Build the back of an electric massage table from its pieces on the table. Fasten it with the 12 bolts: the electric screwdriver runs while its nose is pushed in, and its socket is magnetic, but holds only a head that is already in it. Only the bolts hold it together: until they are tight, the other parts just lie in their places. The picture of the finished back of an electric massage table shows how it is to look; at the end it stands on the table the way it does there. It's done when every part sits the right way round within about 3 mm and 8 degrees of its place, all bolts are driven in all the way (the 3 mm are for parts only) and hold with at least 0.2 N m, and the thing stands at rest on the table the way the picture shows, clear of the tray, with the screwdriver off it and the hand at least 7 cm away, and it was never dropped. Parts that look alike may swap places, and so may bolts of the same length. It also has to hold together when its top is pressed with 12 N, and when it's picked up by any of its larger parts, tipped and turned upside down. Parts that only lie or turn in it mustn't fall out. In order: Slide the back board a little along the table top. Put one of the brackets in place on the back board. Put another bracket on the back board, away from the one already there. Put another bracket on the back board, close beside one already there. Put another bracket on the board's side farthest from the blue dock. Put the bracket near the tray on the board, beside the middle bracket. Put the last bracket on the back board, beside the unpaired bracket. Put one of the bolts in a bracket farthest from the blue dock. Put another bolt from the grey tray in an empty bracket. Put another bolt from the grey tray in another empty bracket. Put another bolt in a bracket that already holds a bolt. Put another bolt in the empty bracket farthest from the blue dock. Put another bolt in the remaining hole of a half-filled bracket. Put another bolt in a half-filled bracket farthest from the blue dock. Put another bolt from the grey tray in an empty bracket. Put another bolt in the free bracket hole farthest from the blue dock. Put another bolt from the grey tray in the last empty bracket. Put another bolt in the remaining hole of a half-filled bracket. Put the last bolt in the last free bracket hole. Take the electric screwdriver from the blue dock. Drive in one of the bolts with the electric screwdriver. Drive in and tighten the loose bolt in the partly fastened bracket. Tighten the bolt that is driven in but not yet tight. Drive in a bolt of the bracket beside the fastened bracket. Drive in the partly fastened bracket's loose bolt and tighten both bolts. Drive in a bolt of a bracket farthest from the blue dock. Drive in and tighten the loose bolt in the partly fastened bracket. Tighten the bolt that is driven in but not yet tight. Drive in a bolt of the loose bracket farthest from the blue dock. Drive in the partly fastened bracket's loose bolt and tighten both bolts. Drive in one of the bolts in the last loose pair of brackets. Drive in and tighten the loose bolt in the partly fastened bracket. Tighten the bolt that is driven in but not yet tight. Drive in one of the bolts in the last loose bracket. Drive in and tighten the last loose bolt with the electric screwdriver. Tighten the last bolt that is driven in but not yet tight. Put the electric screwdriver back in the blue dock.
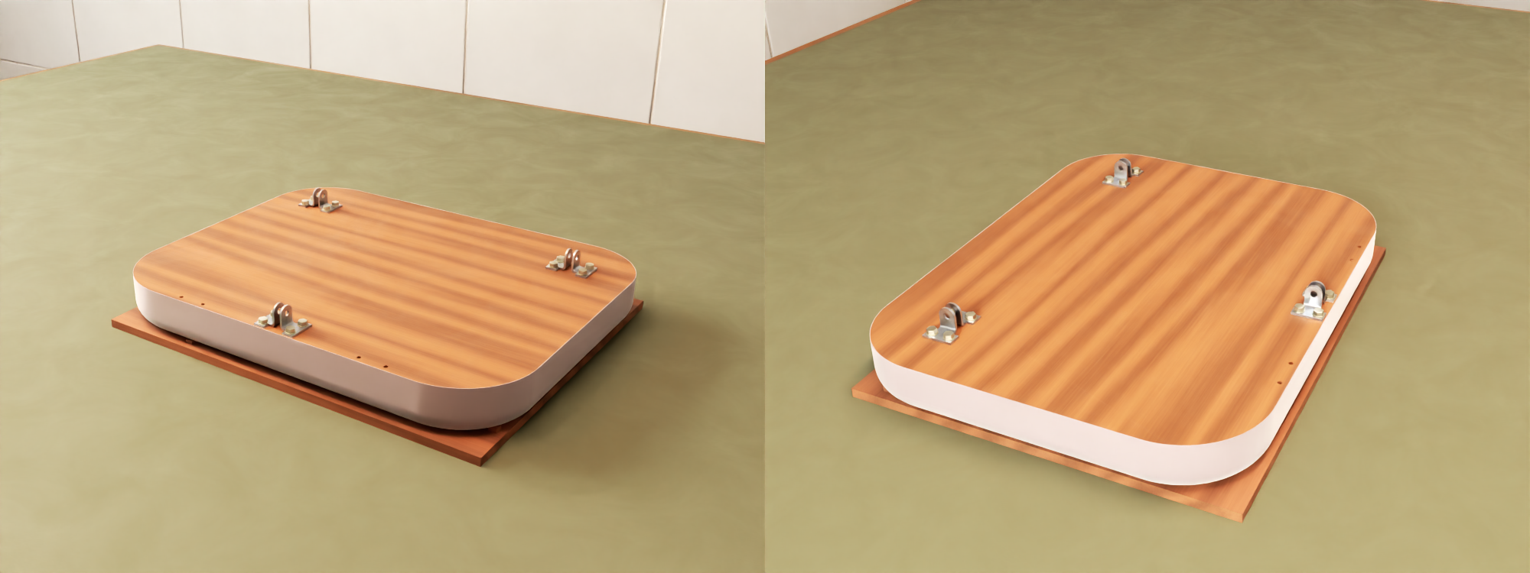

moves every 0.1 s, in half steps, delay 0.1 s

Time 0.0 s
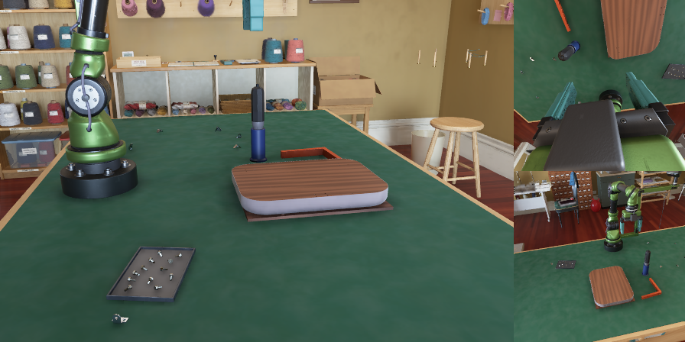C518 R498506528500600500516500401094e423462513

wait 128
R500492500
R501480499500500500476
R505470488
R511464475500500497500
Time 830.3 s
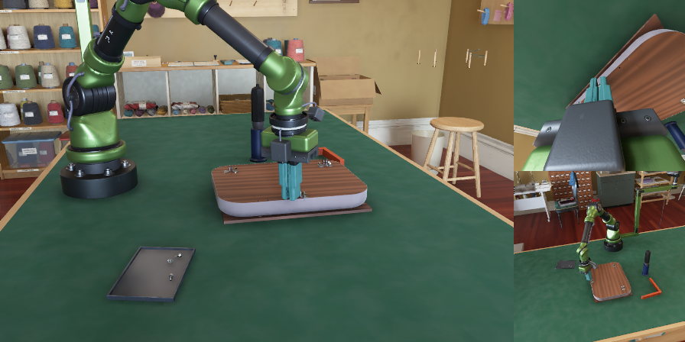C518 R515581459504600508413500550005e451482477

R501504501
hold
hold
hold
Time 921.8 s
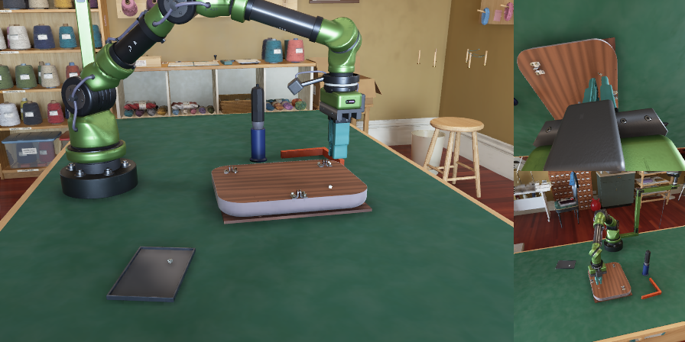C518 R540564476501600500535500406010e464490487

R498508509500426500500
R495520509500428500500
R493528507500436500500
R496534504500442500500
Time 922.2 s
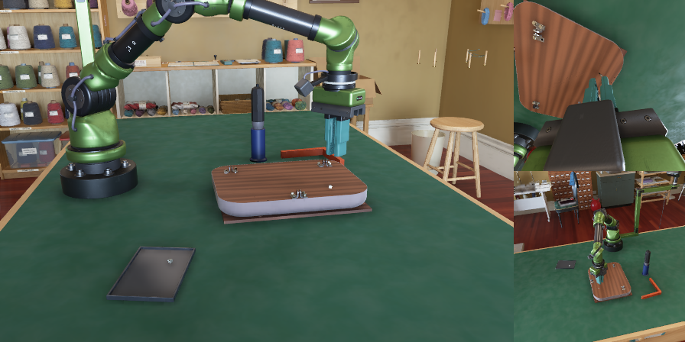C518 R539566478500600500578500438010e463490485

R496538502500452500500
R497538503500460500500
R497532503500472500500
R499526501500482500500
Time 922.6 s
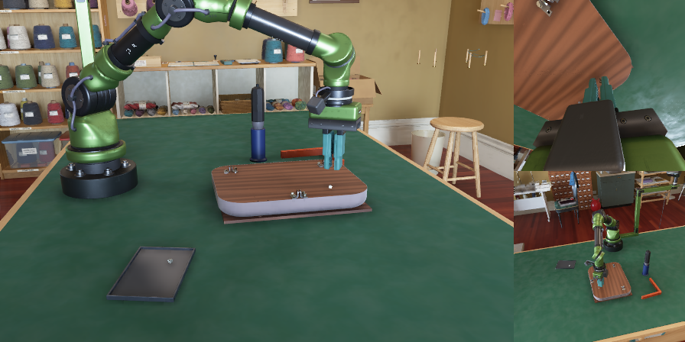C518 R538574479500600500595500467010e464492483

R497518500500490500500
hold
hold
hold
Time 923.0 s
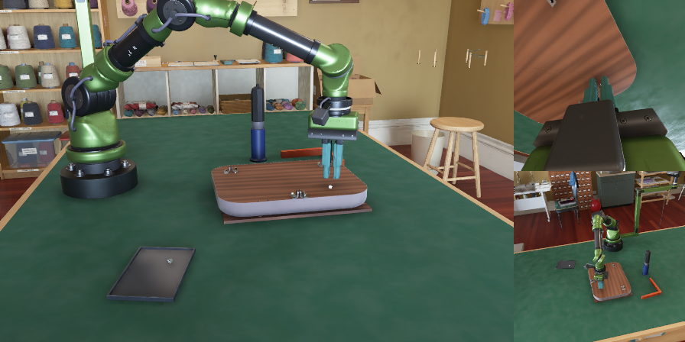C518 R538577479500600500596500473010e465493482

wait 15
R501504499500504500500
R503508497500510500500
R504512496500514500500
R501512496500514500500
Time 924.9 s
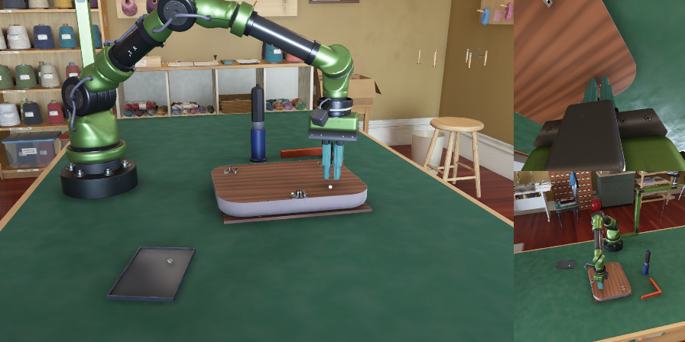C518 R538578478500600500595500469010e465494482

R500512497500510500500
R500512500
R500512503
R499510501
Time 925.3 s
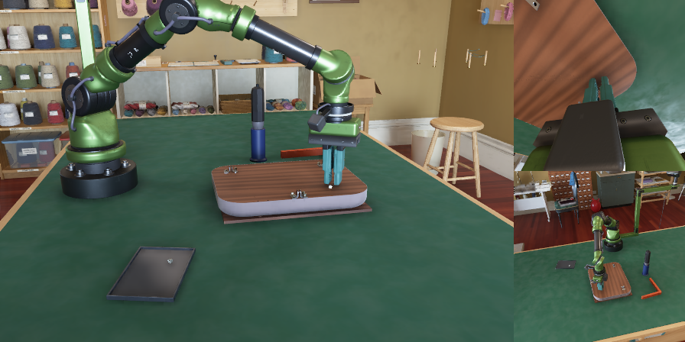C518 R538581478500600500593500463010e466495482

R500506500
hold
R500502500e500504492
hold
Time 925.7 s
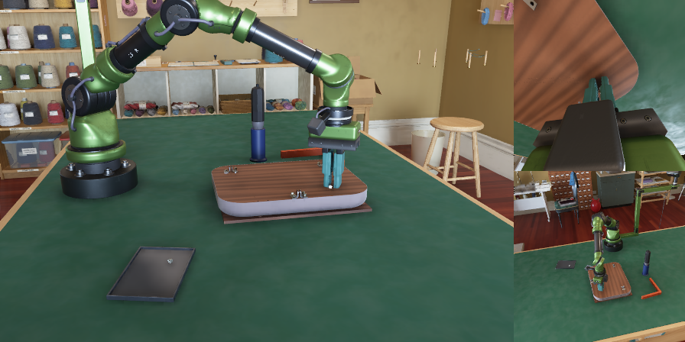C518 R538582478500600500593500463010e466495482

R499504499
hold
R499504499500500500497
hold
hold
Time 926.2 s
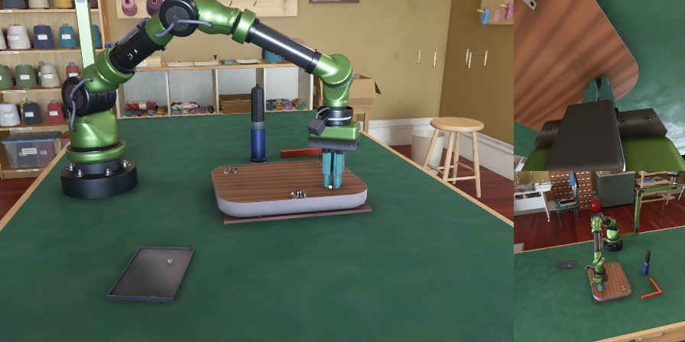C518 R538582478500600500593500463010e466496481

hold
hold
R500504500500500500497
hold
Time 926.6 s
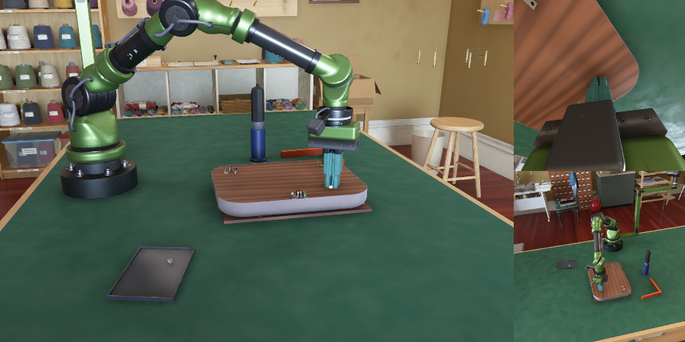C518 R538582478500600500593500463002e466495481

hold
R501504499500500500500
hold
R501504499500500500505
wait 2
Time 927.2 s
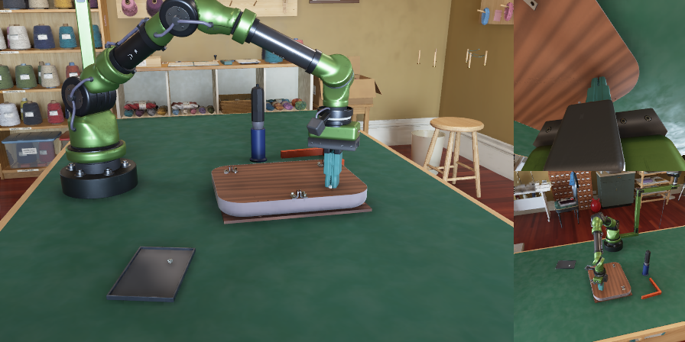C518 R538582478500600500593500463002e466496481

hold
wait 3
R501504499499500499514
R501500501499500499512
R501498501500500500500
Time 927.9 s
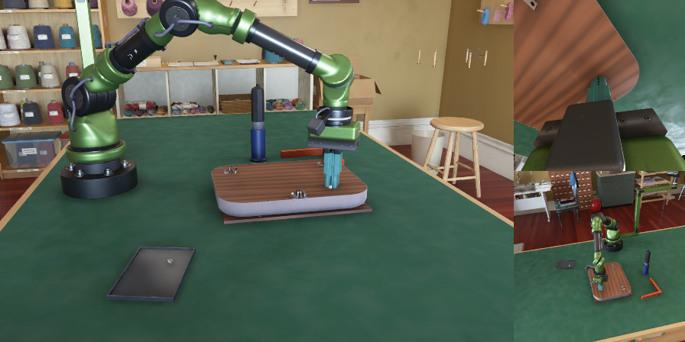C518 R538582478500600500593500463004e466495481

hold
hold
R500498500
hold
hold
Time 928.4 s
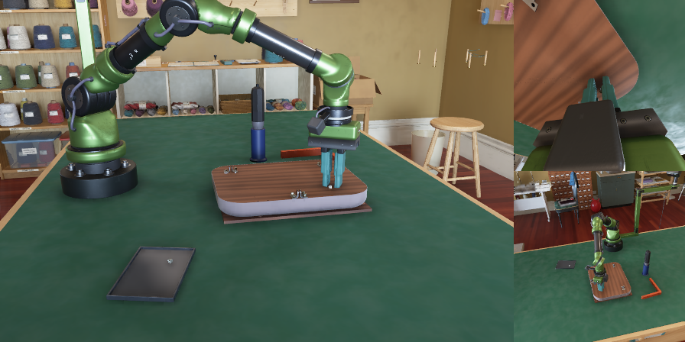C518 R538582478500600500593500463014e466495481

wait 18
R500498500506500497500
R499492499514500494500
R499490499526500489500
R499490499539500487500
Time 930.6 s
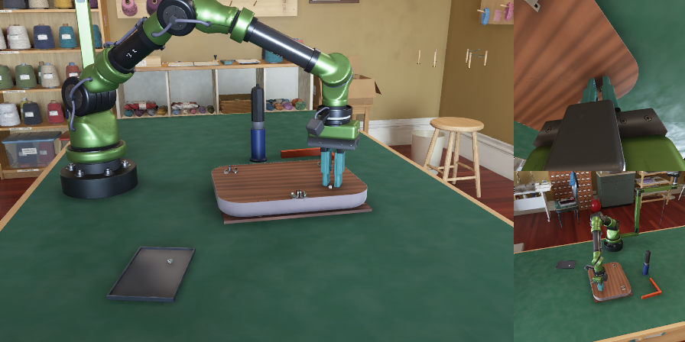C518 R538581478503600507593500463014e463495477

R498490496549500482500
R500488494555500477500e462528423
R500490494560500476500e465536431
R500492494562500476500e476542443
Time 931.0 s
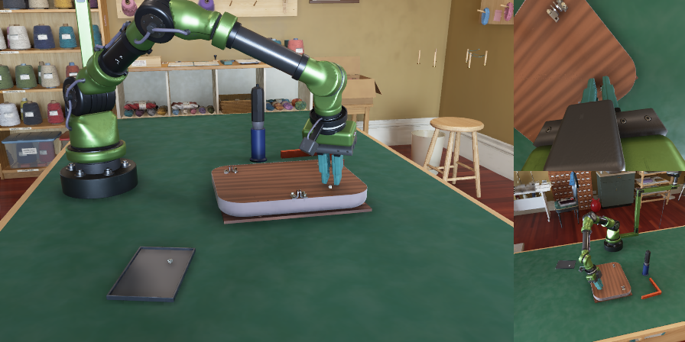C518 R538578477517589542593500463014e455500462

R498494493560500476500e483548453
R495496493554500479500e489552458
R497498494547500481500e496550469
R497500497540500482500e502546480
